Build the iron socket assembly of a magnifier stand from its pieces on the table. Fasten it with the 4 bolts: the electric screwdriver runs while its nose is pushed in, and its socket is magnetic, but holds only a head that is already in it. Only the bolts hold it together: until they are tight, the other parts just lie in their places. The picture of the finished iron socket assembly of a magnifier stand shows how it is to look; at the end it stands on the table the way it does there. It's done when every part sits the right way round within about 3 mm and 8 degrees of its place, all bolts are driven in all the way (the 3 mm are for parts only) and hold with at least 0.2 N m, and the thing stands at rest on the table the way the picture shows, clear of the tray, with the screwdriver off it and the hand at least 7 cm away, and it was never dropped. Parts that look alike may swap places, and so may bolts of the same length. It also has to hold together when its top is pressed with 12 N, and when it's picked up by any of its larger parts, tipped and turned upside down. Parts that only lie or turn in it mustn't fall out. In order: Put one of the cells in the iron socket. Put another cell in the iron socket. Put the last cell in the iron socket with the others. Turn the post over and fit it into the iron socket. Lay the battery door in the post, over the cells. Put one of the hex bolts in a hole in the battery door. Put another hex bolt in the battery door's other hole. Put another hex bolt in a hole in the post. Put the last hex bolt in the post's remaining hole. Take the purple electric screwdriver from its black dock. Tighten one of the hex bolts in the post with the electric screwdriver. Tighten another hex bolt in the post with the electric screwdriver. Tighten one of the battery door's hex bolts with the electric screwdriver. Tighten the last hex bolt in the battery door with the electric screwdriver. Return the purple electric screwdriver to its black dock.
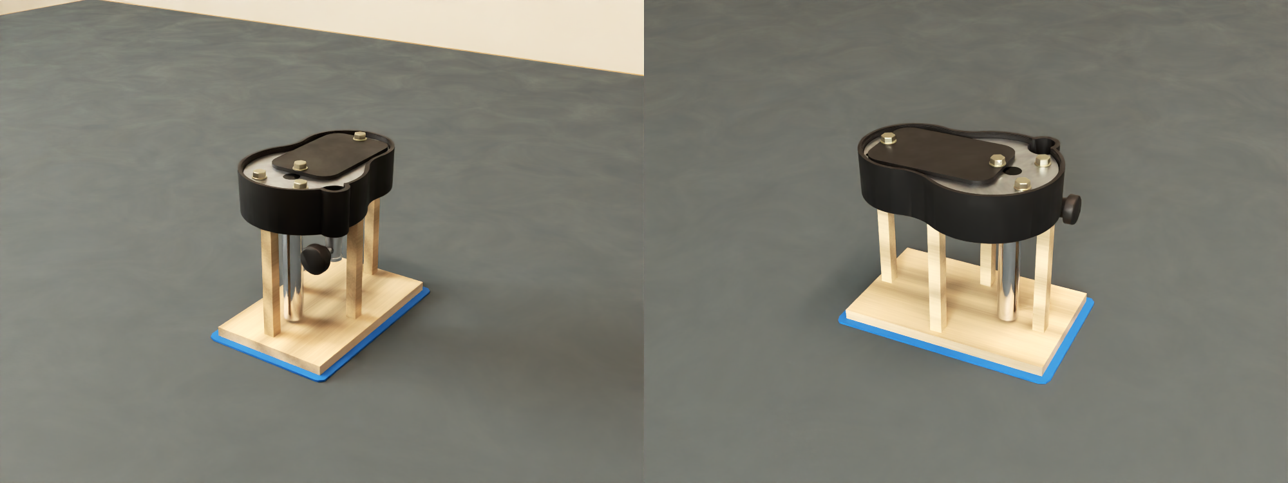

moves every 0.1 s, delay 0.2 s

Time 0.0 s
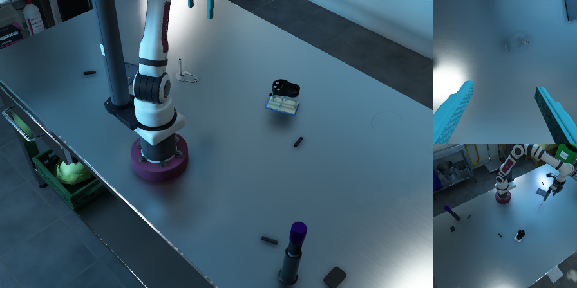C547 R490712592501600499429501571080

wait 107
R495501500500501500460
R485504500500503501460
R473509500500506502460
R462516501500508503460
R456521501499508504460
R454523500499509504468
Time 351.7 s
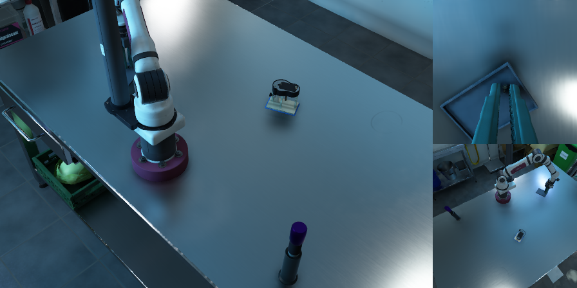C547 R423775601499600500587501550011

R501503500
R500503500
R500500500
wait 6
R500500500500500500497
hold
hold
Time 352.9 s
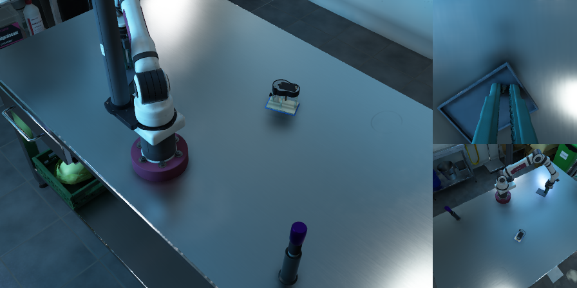C547 R424777601499600500587501550011

hold
R500500500500500500497
hold
hold
hold
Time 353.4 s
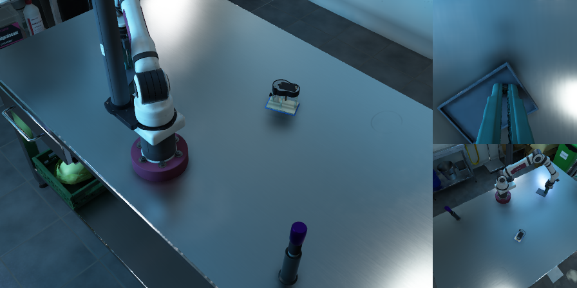C547 R424777601499600500587501550006

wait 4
R500499500
R501496500
R502494498
R501496494
R500500492
R500503494
R500505497500500500504
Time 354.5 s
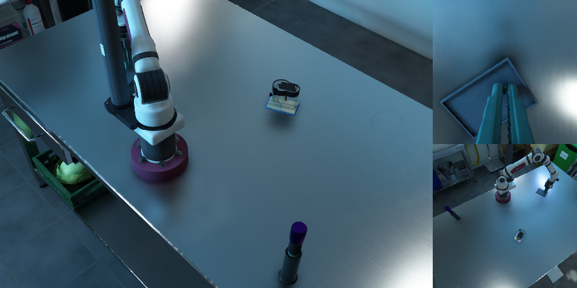C547 R424775600499600500587501550006

hold
hold
hold
hold
R500497500
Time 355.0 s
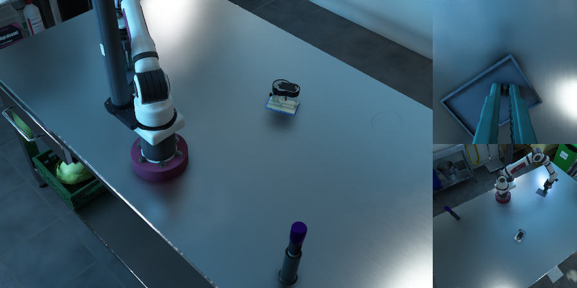C547 R424776599499600500587501550010

R501493500
R501492500
R501492500500500500518
R500494500
hold
hold
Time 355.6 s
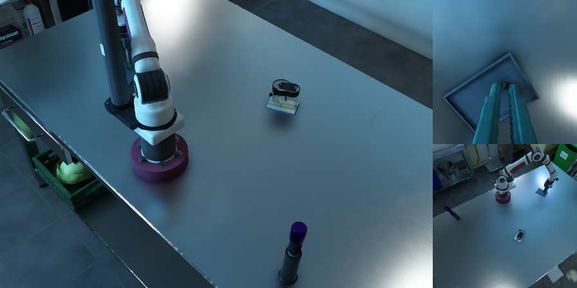C547 R424773599499600500587501550013

hold
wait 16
R500500500500500500483
R499495502
R497489505500502500500
R497494506
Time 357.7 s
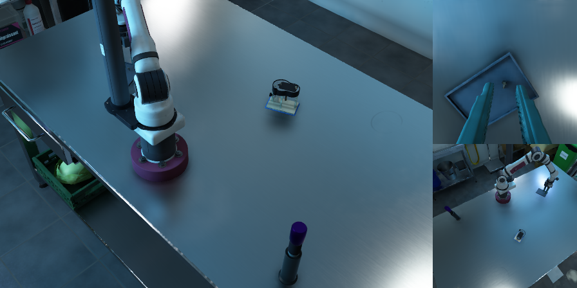C547 R424773599499600500587501550024

R499507504
R500511501
R500506501
hold
R500500500
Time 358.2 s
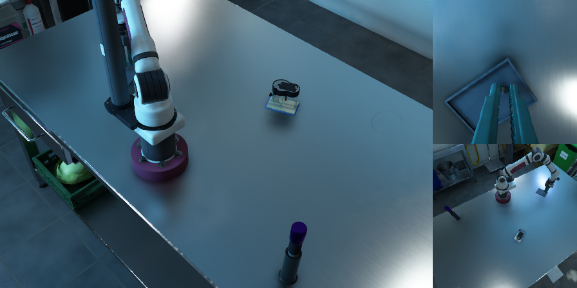C547 R424773601499600500587501549011

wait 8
R500501500
R499503500
R498505500
R498505500
R499505500
